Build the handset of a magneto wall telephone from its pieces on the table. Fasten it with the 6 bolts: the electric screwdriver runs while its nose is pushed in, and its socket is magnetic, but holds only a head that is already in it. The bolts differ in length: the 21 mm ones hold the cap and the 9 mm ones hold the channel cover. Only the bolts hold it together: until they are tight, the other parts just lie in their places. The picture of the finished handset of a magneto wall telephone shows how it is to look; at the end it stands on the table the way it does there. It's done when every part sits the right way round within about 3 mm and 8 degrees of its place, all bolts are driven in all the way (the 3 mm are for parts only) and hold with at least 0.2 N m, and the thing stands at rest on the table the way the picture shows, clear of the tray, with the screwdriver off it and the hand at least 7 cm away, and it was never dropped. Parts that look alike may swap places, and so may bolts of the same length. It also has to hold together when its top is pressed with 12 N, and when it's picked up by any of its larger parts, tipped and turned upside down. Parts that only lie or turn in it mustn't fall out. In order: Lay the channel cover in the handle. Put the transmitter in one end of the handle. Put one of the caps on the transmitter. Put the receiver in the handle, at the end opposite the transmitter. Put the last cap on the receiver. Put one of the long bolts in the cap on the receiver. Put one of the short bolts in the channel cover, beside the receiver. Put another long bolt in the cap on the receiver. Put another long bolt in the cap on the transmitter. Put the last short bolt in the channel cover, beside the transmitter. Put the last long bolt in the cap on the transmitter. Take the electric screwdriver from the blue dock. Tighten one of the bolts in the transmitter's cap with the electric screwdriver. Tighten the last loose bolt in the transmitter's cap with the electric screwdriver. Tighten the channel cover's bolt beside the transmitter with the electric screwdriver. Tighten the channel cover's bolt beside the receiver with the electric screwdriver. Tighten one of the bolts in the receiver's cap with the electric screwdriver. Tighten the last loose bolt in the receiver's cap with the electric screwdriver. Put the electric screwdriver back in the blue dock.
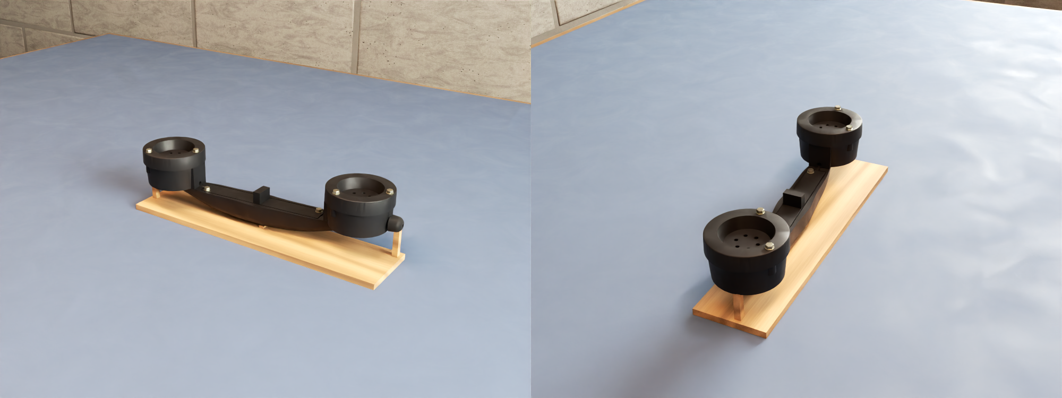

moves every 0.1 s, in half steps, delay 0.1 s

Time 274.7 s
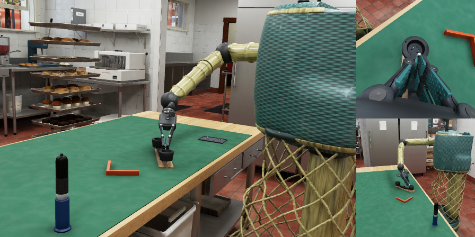C511 R493603641499578438400500502006e566498752

hold
R502500499
R503500496
hold
R501500497
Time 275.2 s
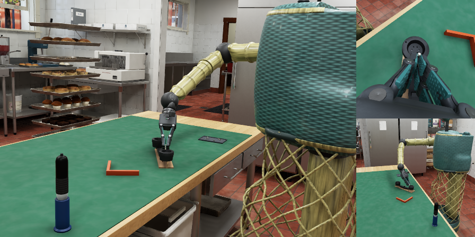C511 R493603640498578438400500503006e566498752

R498502496
R501502497496500500500
R501502497491500500500
R502504499487500500500
R500506500485500501500
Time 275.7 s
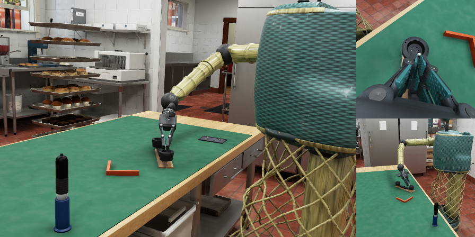C511 R493604640499575434400500502006e569504754

R500506500483500501500
R501506502485500501500
R501506502489500501500
R500504500494500501500
R499504498
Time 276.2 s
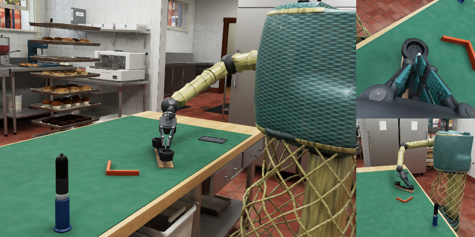C511 R493605641498567425400500502006e575515756

hold
hold
hold
hold
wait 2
R500500500500500500514
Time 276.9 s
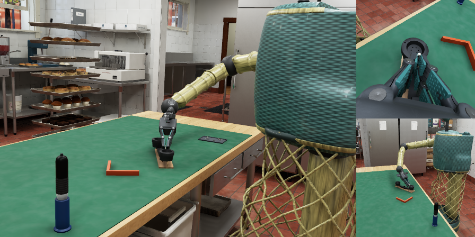C511 R493606641498566425400500502006e575516756

R500500500500500500508
hold
hold
R500498500
R500494500
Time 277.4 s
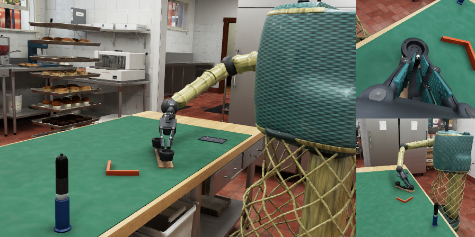C511 R493605641498566425400500502014e575516756

R502488499500500500505
R502480499
R501472497500500500512
R501466497
R501468497500500500505
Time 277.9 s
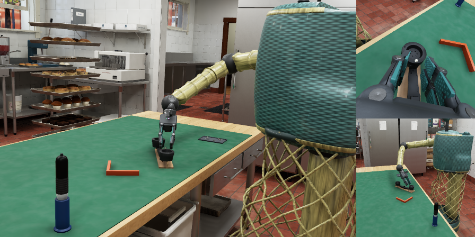C511 R494599640498566425400500502033e576511757

R499476498
R499486498
hold
hold
R500500500
hold
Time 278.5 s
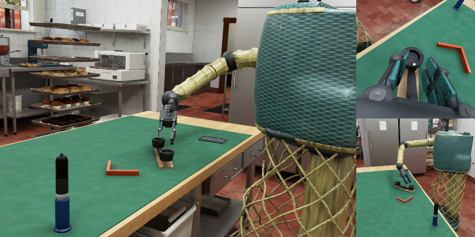C511 R494596640498566425400500502040e576509758

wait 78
R500500500502500499507
R500498496506498499500
R501498493511496499524e479472488
R503498488520492499500
R501498484529488501516
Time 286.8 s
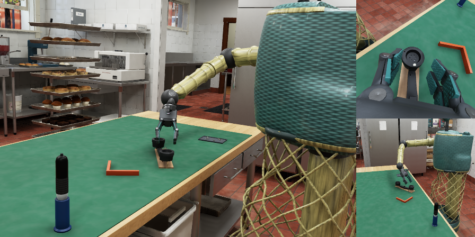C511 R494596639501572431400500499063e570502755

R501500479534486501500
R500498482534486501509
R501498484535488503500
R503498483535488503508e436408422
R504498480535486503500
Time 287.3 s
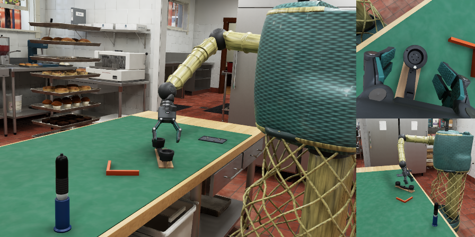C511 R494596634506590457401500487101e552476737

R502498481536486505500
R502500481535486508500
R504500480532486507500
R503498483532488507500
R502498486530488508500e467442398
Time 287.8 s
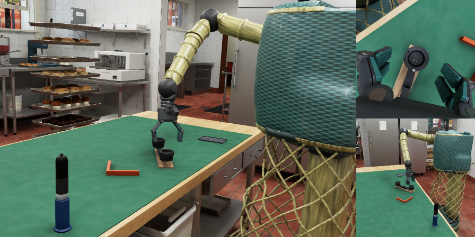C511 R495596629503599488403500474100e538454710

R501498488523492507500
R501498493515496504500
hold
R500500500
hold
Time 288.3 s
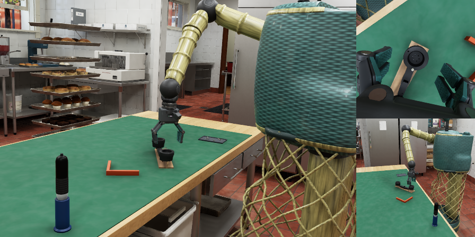C511 R495595628500600500405500470100e535448698

R499500498500498500500
hold
hold
hold
hold
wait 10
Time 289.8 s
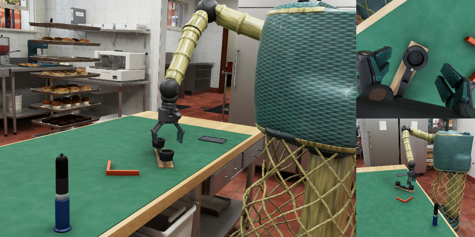C511 R495595628500600500405500469100e535449697

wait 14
R502504499
R502508499500500500495
R500514500
R500520500500500500492
R500526500
R499526498500500500495
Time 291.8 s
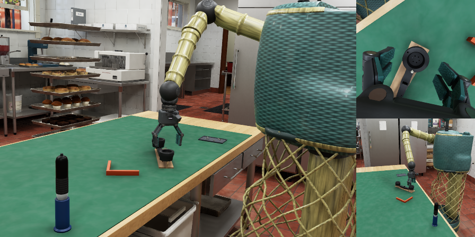C511 R495599628500600500405500469092e533451696

R499526498e492520497
R501524497
R502518499
R500510500
R500504500
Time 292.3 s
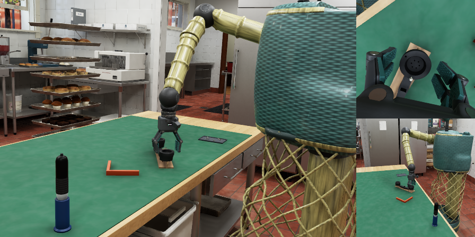C511 R495606627501600500405501469087e531456695

hold
hold
hold
R500500500
R500500500500500500460
R500500500500500500460
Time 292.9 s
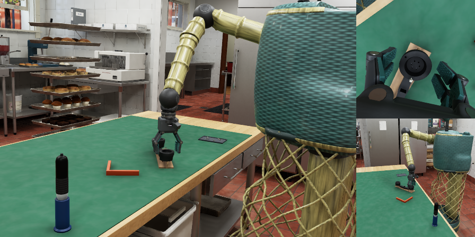C511 R495606627500600500405500469081e531456695

R500500500500500500460
R500502500500500500490
R500502500500500500490
R500500500500500500490
hold
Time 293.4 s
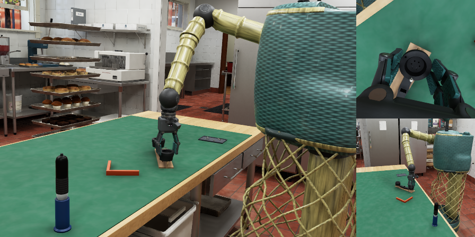C511 R495606627500600500405500469064e531456695

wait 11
R500498500
R500496500500502500500
R501496502498504501500
R501498502497504499500
R501498502497504499500
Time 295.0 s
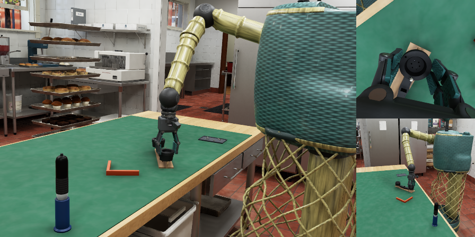C511 R495605628500600499404500471064e532455696

R499500503497504499500
R498500501
R500500500497502499500
hold
hold
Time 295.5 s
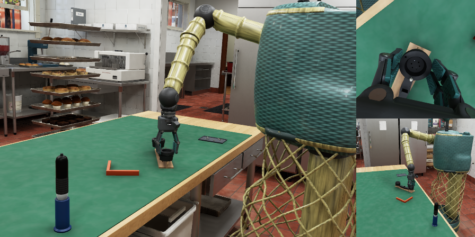C511 R495605628501600497403500474064e532456698

hold
hold
hold
hold
R500500500
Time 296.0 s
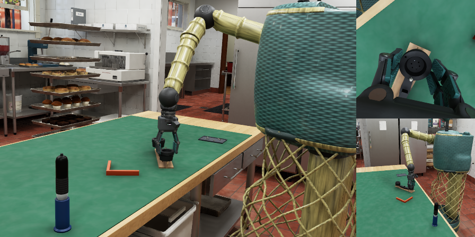C511 R495605628501600497404500474064e532456698

R499502498
R499504498
R500504500
R500504500
R500500500
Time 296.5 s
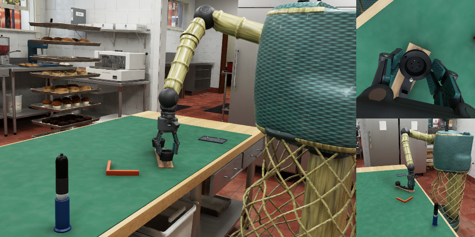C511 R495606628501600497403500474064e532457698

hold
hold
hold
hold
hold
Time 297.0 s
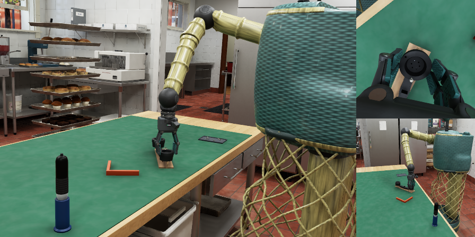C511 R495606628501600497403500474064e532457698

hold
hold
R501500502500498500500
R501500502502496499500
R500500500
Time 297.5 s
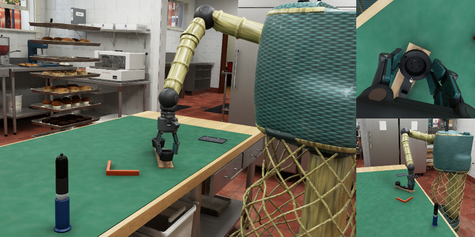C511 R495606628501600497404500473064e532457698

R499502498500498500500
R502502499500500500500
R502502499500504500500
R500502500500506500500
R500500500500506500500
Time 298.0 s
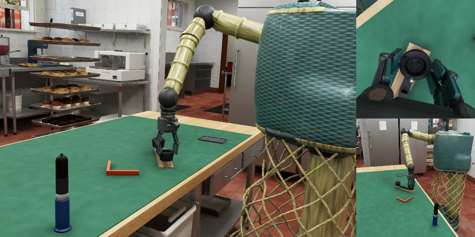C511 R495606628501600498403501474064e532456697

hold
R499500498500500500500
R499500498500498500500
R499500498500496500500
hold
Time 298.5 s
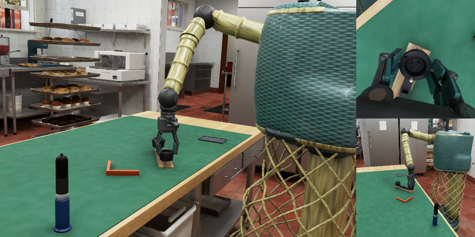C511 R495606628501600498403501475064e532456697

R498502501
hold
hold
hold
hold
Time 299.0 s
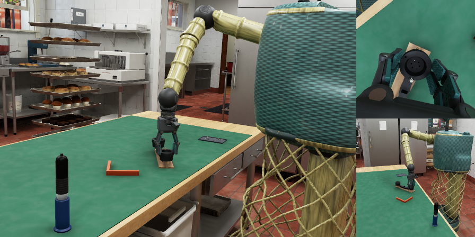C511 R495606628502600497403501474064e532456697

hold
R500502500501500502516
hold
R498502501500500500500
hold
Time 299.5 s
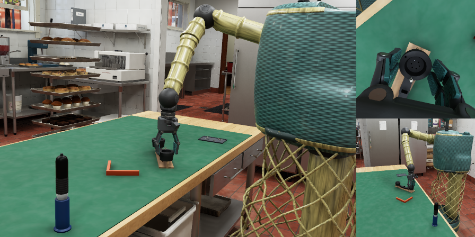C511 R495606628501600498403500474080e532456697

hold
R502496499
R502490499500500500505
R500480500
R500468500500500500511
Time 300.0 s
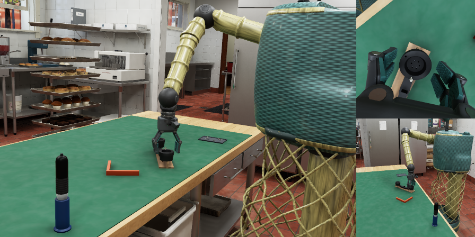C511 R495605628501600498403500474084e533455697

R500456500e514474515
R500450500500500500504
R500458500
R501472497
R500486500
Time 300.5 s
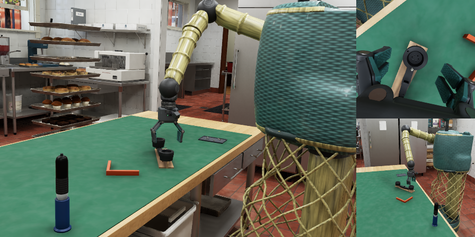C511 R495594628501600497403500474102e536447699

hold
hold
hold
hold
hold
hold
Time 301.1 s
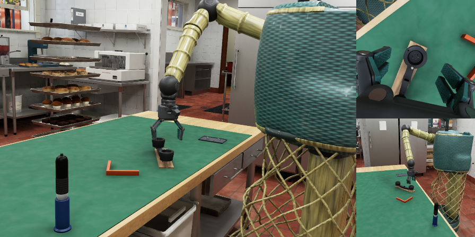C511 R495593628501600497403500474102e536447700

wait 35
R501500502500502500500
R504500509503506501500
R512500521505514502494
R518500533510522502500e508474489
R521500543512528501488
R524500546513530500500
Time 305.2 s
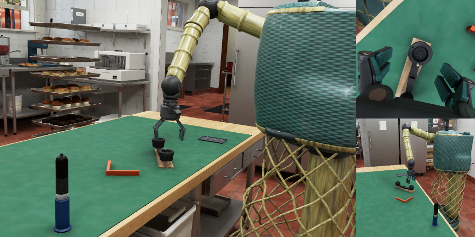C511 R497593634500600503401500487091e538442697

R527500547513532500496
R529502546513532500500
R529502546514532498495
R526502545514534498500e502486486
R523500544513534496496
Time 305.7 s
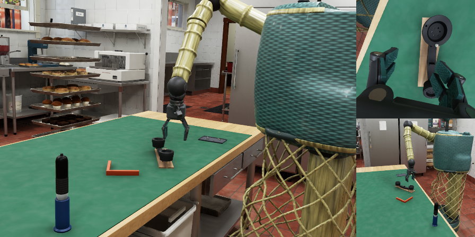C511 R505593647503599515402500518079e539434691

R522502547513532496500e501496502
R525502548513532496495e502504514
R526504550513532494500
R526506550512532492495
R525504548512532492500
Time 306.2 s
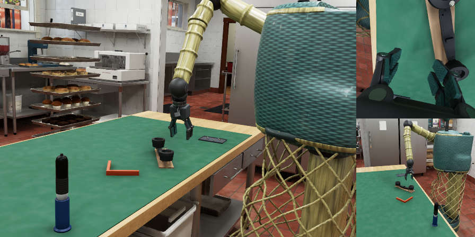C511 R512594660513596524412500548065e540434694

R526504545512532492496e502508514
R526504545511532490500
R525504548511532490494
R522504547511532490500
R523506544510532489496e505516529
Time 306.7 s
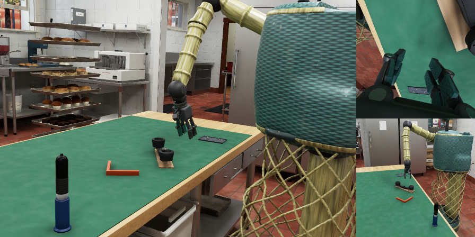C511 R519595673529592527431500572053e541436699

R524506546508532489500
R524506546508532489492
R524506546507532488500
R523506544507532486500e509524542
R523508544505532487500
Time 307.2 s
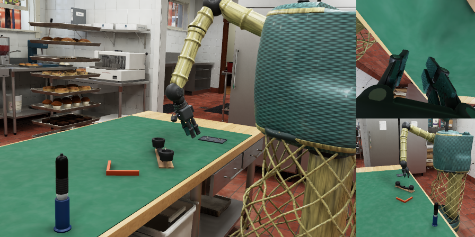C511 R526597686546586522457500590040e543442709

R526510545505532487500
R526508545505532487500
R525506543503534488500
R524506546503534488500e522526551
R525506548502532486500
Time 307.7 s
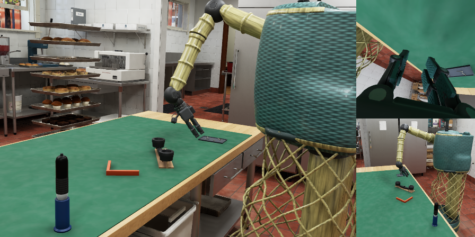C511 R532599698562578507487500599040e548448721

R524508546500532487500
R524508546500532487500
R525508543500532487500e530532552
R523508544498532486500
R526510545496532487500
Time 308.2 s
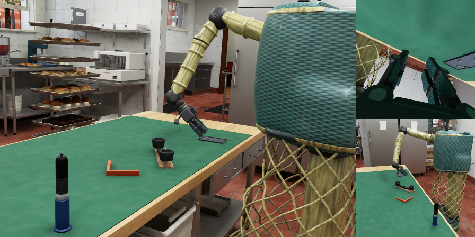C511 R539601711570570487518500598040e556456735

R527510543496532487500
R524508542497532488500
R523510542497532488500
R523510544494532487500
R525510543492532488500e549540552
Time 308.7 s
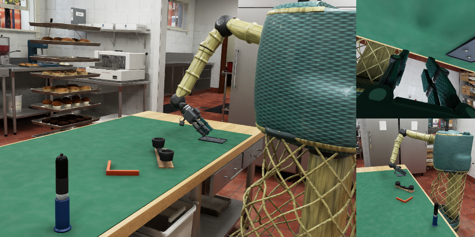C511 R546604723570560462548500588040e566465748

R525510543492534488500
R525510543492534488500
R523510542491532491500
R520510541489532492500
R520514541489532492500
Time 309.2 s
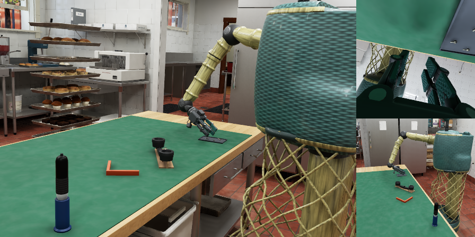C511 R552607735560549437573500569040e580476760

R521514543489532492500
R523512542489532492500
R520510537490528494500
R515508526494520496500
R507504514496512497500
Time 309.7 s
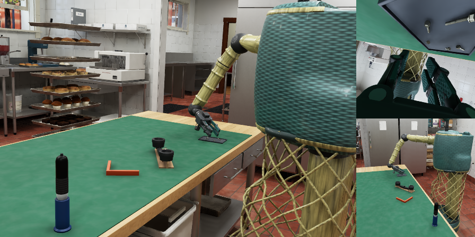C511 R558610747542538418589500546040e592485768

R503500505
hold
hold
hold
hold
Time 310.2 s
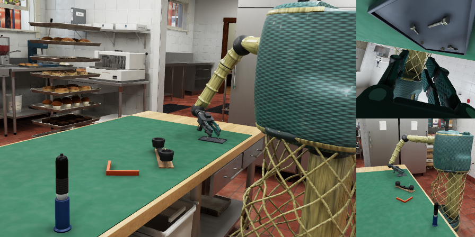C511 R558610748539537416591500542040e593486768

hold
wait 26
R499502498500500500494
R499506498
R499508498500502500487
R499508498
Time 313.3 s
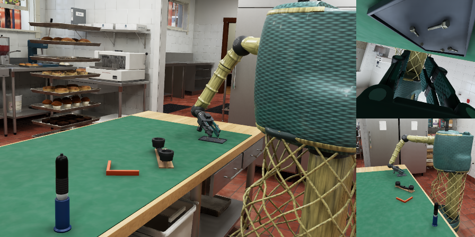C511 R558611748539537416591500542025e592487768

R502508499500500500493
R502510499500500500500
R502510499500502500497
R502510499
R502510499
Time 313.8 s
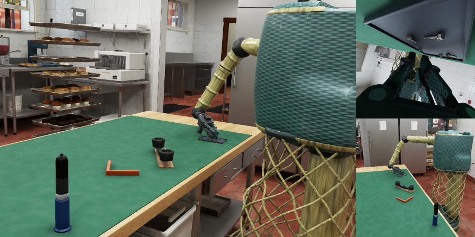C511 R559614748538537415591500541013e592490768

R499510498
R499508498
R499506498
R499504498
R500504500
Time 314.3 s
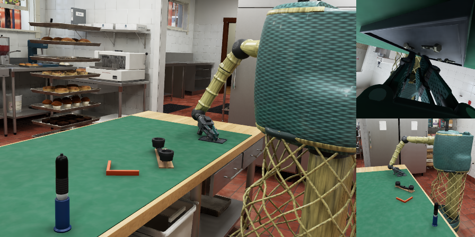C511 R558616748538537415591500541013e592492768

R500504500
R499504498
R499500498
hold
hold
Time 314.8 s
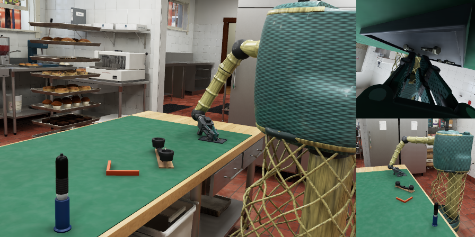C511 R558617748538537415591500541013e591492768

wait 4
R502498499
R502498499500500500493
R499498498500500500487
hold
hold
